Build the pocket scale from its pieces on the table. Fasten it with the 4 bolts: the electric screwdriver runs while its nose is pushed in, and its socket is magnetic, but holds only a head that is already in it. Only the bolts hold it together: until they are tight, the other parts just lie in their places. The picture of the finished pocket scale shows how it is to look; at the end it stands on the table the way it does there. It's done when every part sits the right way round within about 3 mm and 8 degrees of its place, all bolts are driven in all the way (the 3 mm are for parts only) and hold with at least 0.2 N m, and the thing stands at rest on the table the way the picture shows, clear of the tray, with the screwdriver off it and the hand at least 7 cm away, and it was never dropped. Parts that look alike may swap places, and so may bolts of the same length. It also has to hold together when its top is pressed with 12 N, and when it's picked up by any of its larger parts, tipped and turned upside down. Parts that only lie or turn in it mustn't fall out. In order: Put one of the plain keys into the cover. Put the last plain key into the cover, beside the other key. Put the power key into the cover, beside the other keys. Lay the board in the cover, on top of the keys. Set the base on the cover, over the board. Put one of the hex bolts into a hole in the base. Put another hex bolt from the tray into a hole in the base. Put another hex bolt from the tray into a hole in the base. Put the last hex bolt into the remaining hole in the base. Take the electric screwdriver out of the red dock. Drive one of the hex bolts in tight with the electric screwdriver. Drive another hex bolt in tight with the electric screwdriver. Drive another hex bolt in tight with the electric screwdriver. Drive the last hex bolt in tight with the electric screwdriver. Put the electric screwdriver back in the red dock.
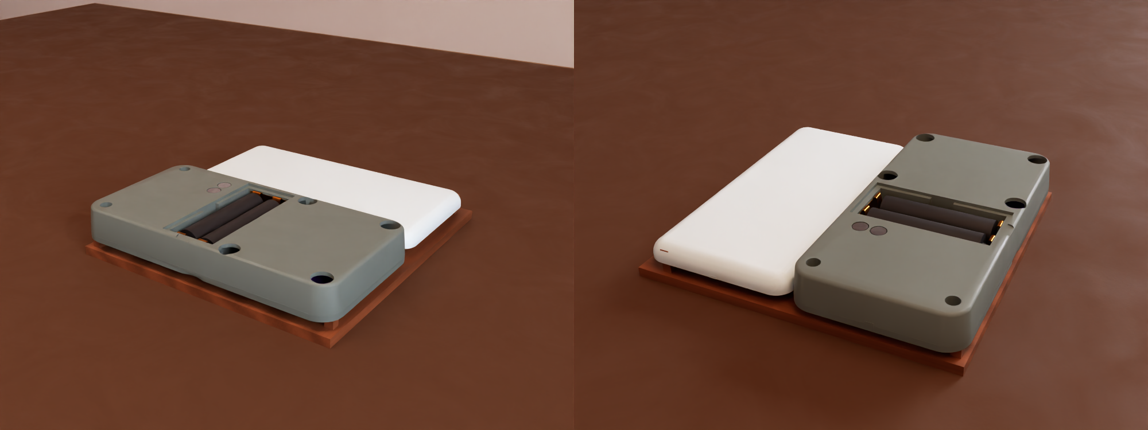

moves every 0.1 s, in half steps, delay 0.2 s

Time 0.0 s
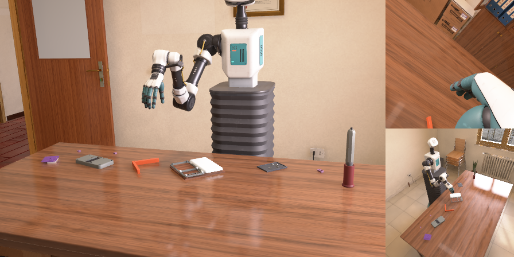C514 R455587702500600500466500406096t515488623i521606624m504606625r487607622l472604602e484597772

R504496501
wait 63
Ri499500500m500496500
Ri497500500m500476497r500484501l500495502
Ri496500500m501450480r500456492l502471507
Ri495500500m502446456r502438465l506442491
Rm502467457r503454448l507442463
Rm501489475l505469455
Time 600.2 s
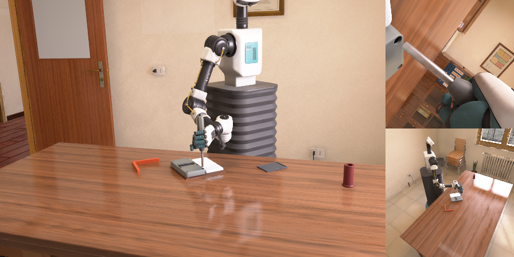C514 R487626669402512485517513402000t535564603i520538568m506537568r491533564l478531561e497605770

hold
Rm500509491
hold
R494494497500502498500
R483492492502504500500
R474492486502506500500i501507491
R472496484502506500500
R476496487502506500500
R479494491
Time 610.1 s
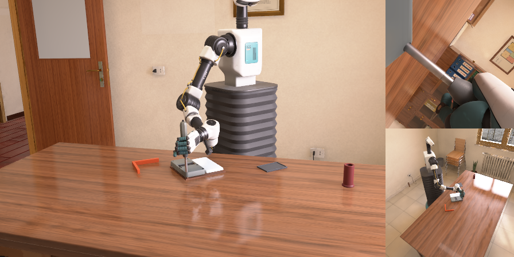C514 R469630662401513492510515402000t535564603i520538568m505536568r491533564l478531561e490600761

R504502503
R504504501
R504504501
R504504503
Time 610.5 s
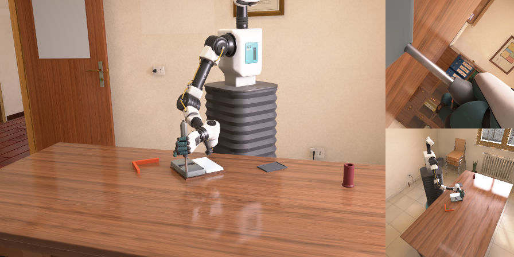C514 R469630662401512492510515402000t535564603i520538568m505536568r491533564l478531561e490600761

R504504503
hold
hold
hold
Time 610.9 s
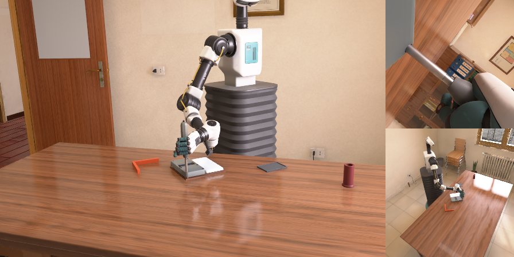C514 R469630662401512492510515402000t535564603i520538568m505536568r491533564l478531561e490600761

R504506503
hold
Rr500510487
hold
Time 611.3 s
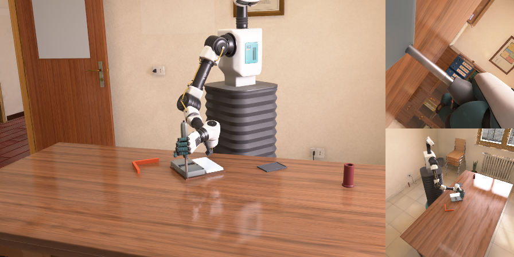C514 R469630662401512492510515402000t535564603i520538568m505536568r491533564l478531561e490600761

hold
hold
Ri502507491r499510488
hold
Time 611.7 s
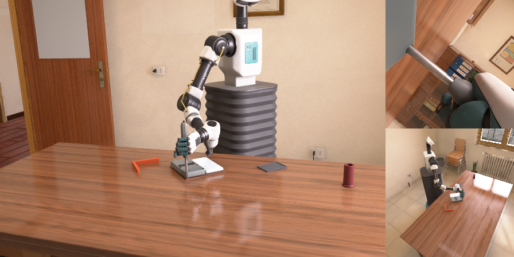C514 R469631662401512492510515402000t535564603i520538568m505536568r491533564l478531561e490600761

hold
R504506501m499509491
hold
Ri501507491
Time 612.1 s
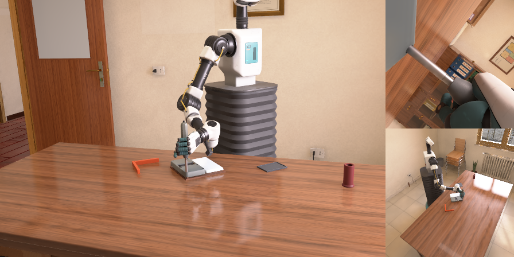C514 R469631662401512492510515402000t535564603i521538568m505536568r491533564l478531561e491600761

hold
Ri500508491m500509490
hold
Rr498510488
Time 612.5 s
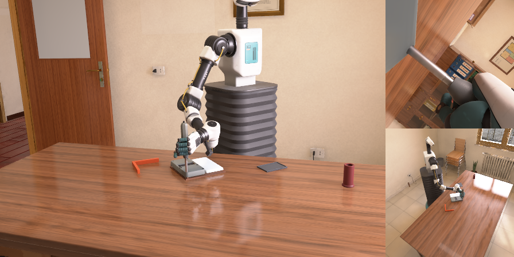C514 R469631662401512492510515402000t535564603i520538568m505537568r491533564l478531561e491600761

hold
R504504503
Rr499510488
Rm500509490
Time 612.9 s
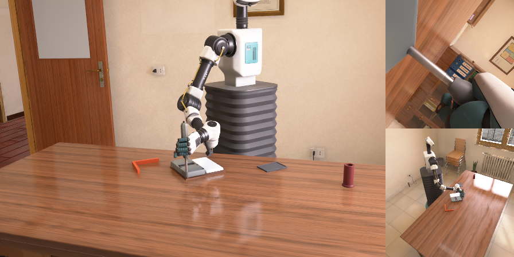C514 R469631662401512492510515402000t535564603i520538568m505537568r490533564l478531561e491600761

hold
hold
Ri501507491
hold
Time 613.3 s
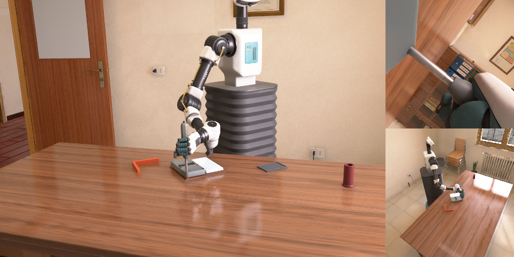C514 R469631662401512492510515402000t535564603i520538568m505537568r491533564l478531561e491600761

hold
R502504500
hold
R504504503
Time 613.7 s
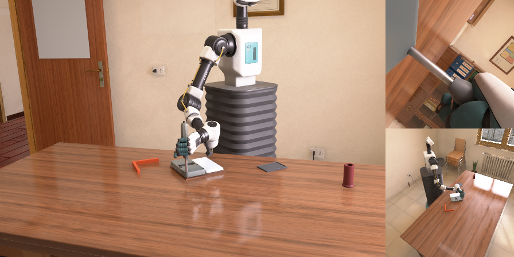C514 R469631662401512492510515402000t535564603i520538568m505537568r491533564l478531561e491600761

R504504503
hold
hold
hold
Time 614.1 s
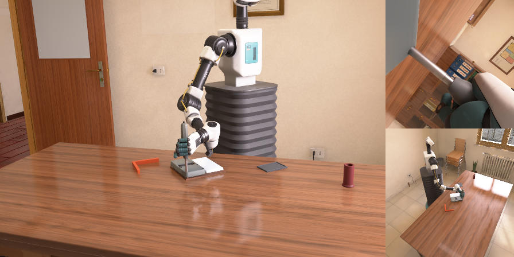C514 R469631662401512492510515402000t535564603i520538568m505537568r490533564l478531562e491600761

hold
R504506501r500510488
Rm501509489
hold
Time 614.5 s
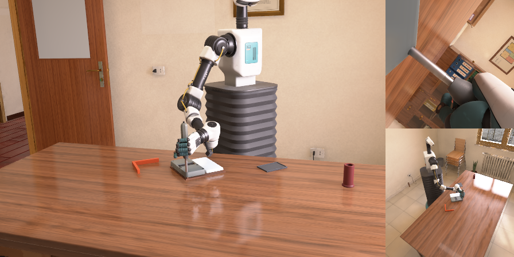C514 R469631662401512492510515402000t535564603i520538568m505537568r491533564l478531561e491600761

Rr499510488
hold
R504504503
Rm500509490
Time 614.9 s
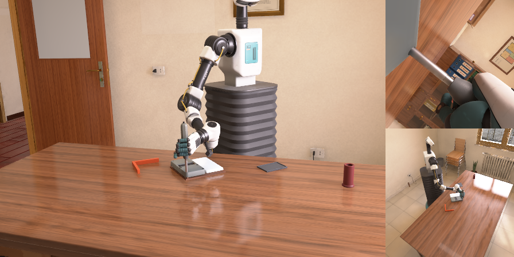C514 R469631662401512492510515402000t535564603i520538568m506537568r491533564l478531561e491601761

Ri501507490l501508486
hold
R504508501500496500500m499509490
R504516501496490501500
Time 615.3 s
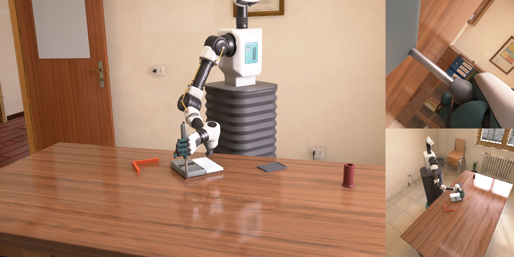C514 R469631662401512492510515402000t535564603i520538568m506537568r491533564l478531561e491600761

R512474500496492512500
R525396497500502528500
R519394496
R493488505499496492500
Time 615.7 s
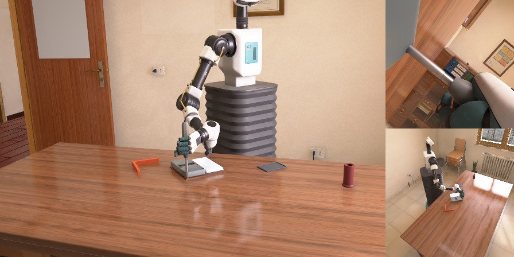C514 R470627662401507487514514402000t535564603i520538568m505536568r491533564l478531561e489600762

R476552513499492476500i500507491
R483538510498496484500r498510488
Rm500509490
hold
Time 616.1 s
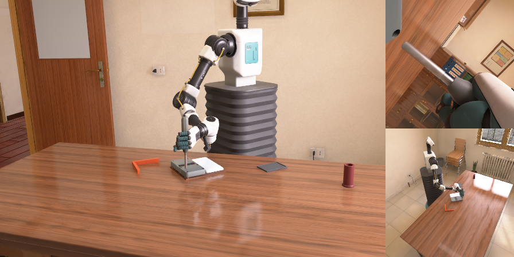C514 R469625662402510485516513402000t535564603i520538568m505536568r491533564l478531561e485598763

R504494501l500508487
hold
hold
hold
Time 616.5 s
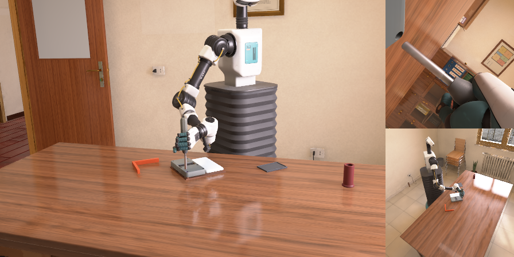C514 R469625662402510485516513402000t535564603i520538568m505536568r490533564l478531561e485597764

hold
hold
hold
Rr499510487
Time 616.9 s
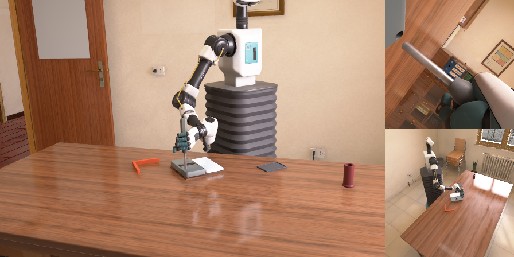C514 R469625662402510485516513402000t535564603i520538568m505536568r490533564l478531561e484597764

hold
hold
Rr499510488
hold
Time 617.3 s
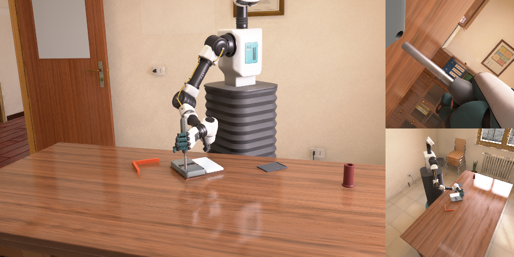C514 R469625662402510485516513402000t535564603i520538568m505536568r491533563l478531561e484597764

hold
Ri501507491
hold
hold
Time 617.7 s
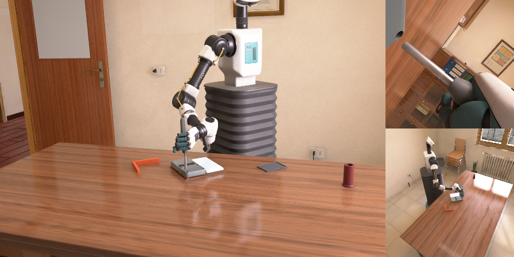C514 R469625662402510485516513402000t535564603i520538568m505536568r491533563l478531561e484597764

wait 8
Ri501508491
hold
hold
hold
hold
hold
hold
Rr499510489
hold
hold
R503496510
R506496529502504498500
R508496543502506498500
R510496548502506498500
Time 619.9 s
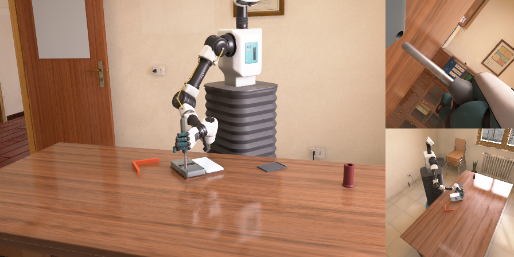C514 R469625663402510485516513402000t535564603i520538568m505536568r491533564l478531561e484597764

R509498542502506498500
R506498533
R504498527502504498500i500508491
R505498523502504498500
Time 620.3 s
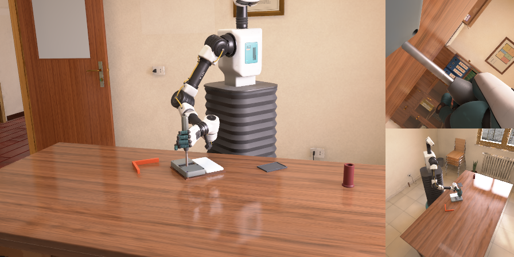C514 R470626672401511489512514402000t535564603i520538568m505536568r491533564l478531561e483597770

R506498517
hold
Rr499510488
hold
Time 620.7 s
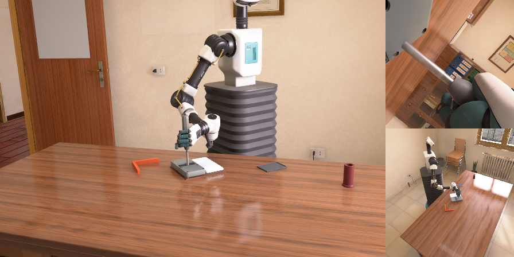C514 R471626677401511492510515402000t535564603i520538568m505537568r491533564l478531561e482597773

R502496500
hold
hold
hold
hold
Ri501507491
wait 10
Rl500509488
hold
hold
Rl500508487
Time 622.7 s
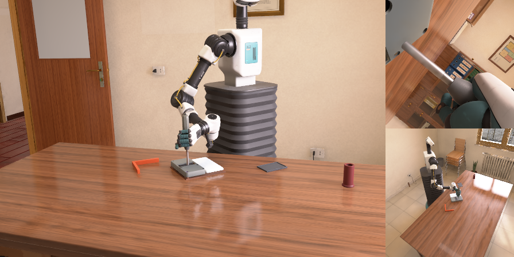C514 R471626677401511492510515402000t535564603i520538568m505537568r491533564l478531561e482597773

hold
hold
hold
Rr498510488
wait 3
Rr499510488
hold
hold
R498496500
R488498498
R480500497
R478500497
R482500498
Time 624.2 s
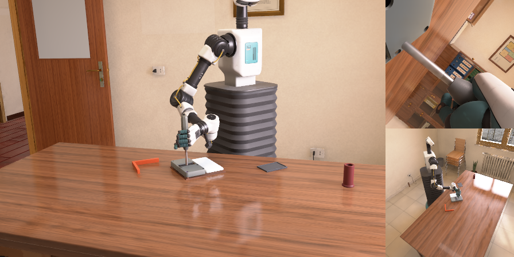C514 R469626677401511492510516402000t535564603i520538568m505537568r491533564l478531561e481597772

R486498498
R490498497
R492498497l500508486
R496498499r499510488
